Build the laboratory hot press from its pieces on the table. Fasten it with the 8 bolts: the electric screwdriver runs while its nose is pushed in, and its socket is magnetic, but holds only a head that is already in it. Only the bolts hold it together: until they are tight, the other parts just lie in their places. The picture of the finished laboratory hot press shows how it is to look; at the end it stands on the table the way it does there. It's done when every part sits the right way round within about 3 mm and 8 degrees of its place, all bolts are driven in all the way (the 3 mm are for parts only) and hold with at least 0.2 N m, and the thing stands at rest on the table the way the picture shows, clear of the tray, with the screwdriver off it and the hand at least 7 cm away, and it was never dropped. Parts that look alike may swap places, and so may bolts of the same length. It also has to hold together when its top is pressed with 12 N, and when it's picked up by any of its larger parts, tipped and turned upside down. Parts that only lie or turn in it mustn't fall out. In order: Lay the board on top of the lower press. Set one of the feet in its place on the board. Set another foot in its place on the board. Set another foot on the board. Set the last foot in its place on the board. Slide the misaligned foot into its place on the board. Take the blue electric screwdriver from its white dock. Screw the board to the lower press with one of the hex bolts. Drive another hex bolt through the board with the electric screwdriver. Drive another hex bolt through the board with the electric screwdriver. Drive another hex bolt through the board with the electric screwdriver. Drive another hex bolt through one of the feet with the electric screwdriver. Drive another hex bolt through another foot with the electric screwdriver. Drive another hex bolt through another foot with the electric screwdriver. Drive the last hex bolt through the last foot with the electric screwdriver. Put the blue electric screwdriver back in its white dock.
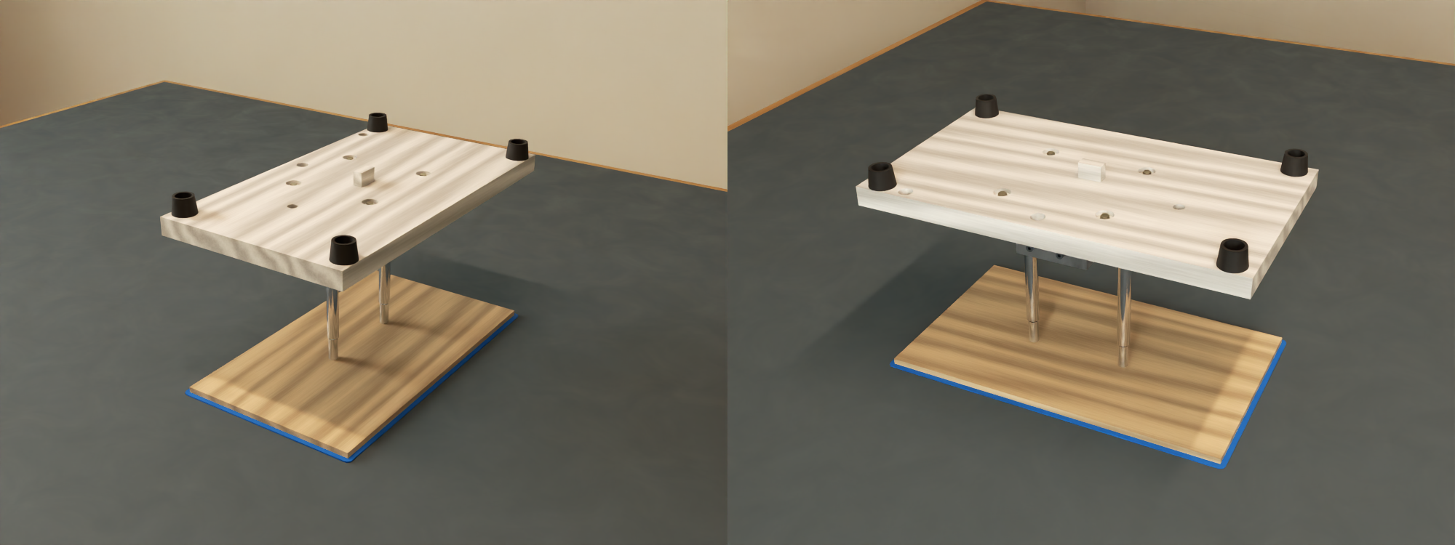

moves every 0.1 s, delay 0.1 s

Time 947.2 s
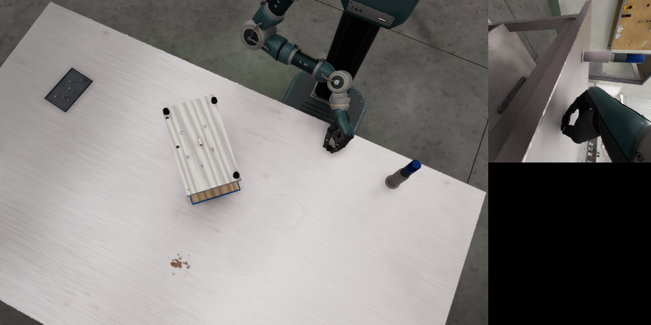C572 R574823369450566444574500433006t515531624i516560625m506545562r490543556l479541551e513791459

R499490498512500490500
R499494497515500487500e487490483
R499496497518500484500
R497497496521500482500
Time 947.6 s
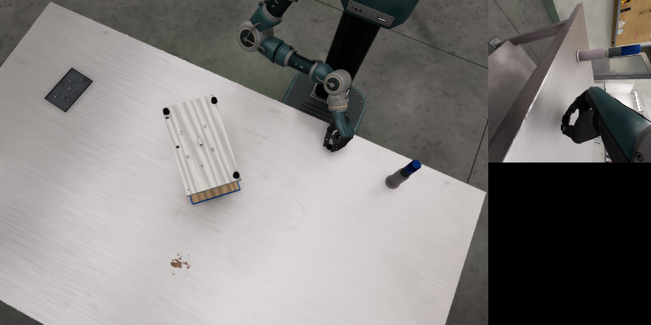C572 R574820368462582457575500434006t515531624i516560625m506545562r490543556l479541551e508787453

R497498496523500480500
R497498496524500479500
R498498496524500479500
R497498496523500480500t502508498
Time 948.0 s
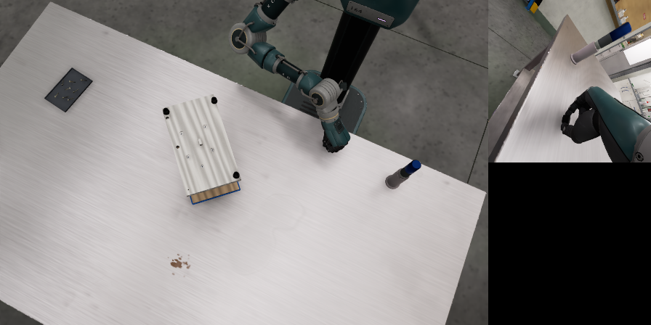C572 R573820368488598487575500434006t515531624i516560625m506545562r490543556l479541551e503781446

R497499497523500480500
R498500497523500480500
R498500496522500480500
R499501497520500482500
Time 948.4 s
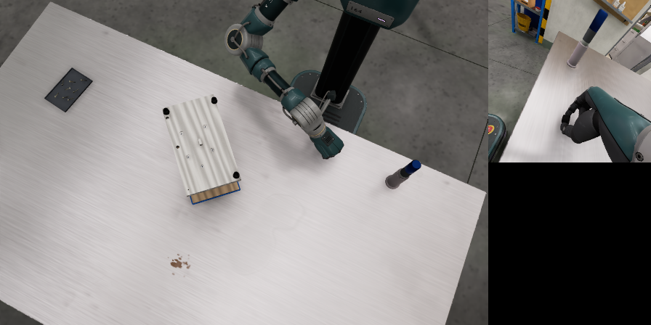C572 R573820368516597519575501434006t516531624i516560625m506545562r490543556l479541551e502778441

R499503498517500485500
R500504499513500489500
R500504499509501492500i500492498
R501503500505501495500
